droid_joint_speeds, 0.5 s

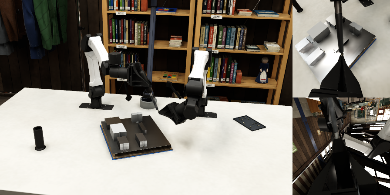R joints 40 -14 134 -35 57 -3, 323 37 262, 29 95 6, -95 30 -9, 33. L joints 8 21 96 70 41 60, 356 104 141, -18 -73 -66, -85 45 -28, 1. Camera 1689 208 791, -91 -12 -40, -14 99 2

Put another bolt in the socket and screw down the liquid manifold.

[0.00, 0.00, 0.01, -0.02, 0.00, 0.00, 0.70, 0.01, -0.02, -0.02, 0.03, 0.01, 0.01, 1.00]
